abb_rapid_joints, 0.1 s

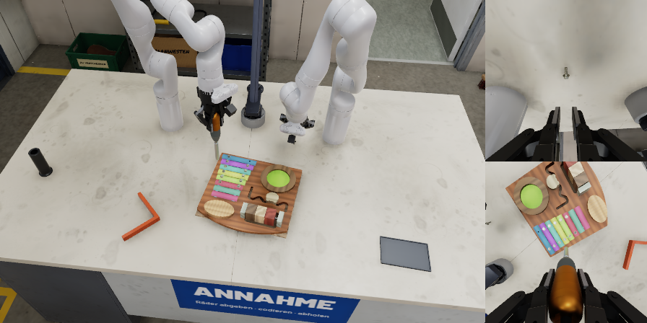R joints -14 17 -71 109 18 65 -13, 302 -99 259, 2 3 -100, 76 -64 0, 34. L joints 20 35 -31 140 -4 35 -36, 89 179 75, -52 10 -85, -19 -98 0, 18. Camera 1191 87 1103, -65 -7 -75, -11 99 0
T_ROB_R: MoveAbsJ [-14.1,17.1,-71.0,108.6,17.9,65.1,-13.5], vmax, fine, tool0;
T_ROB_R: g_MoveTo 34.1;
T_ROB_L: MoveAbsJ [20.3,35.4,-31.3,139.6,-3.9,34.9,-35.8], vmax, fine, tool0;
T_ROB_L: g_MoveTo 18.0;

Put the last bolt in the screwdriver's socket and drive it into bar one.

T_ROB_R: MoveAbsJ [-14.3,17.1,-71.1,108.4,17.8,65.2,-13.3], vmax, fine, tool0;
T_ROB_R: g_MoveTo 0.0;
T_ROB_L: MoveAbsJ [20.2,35.4,-31.2,139.6,-3.9,34.9,-35.8], vmax, fine, tool0;
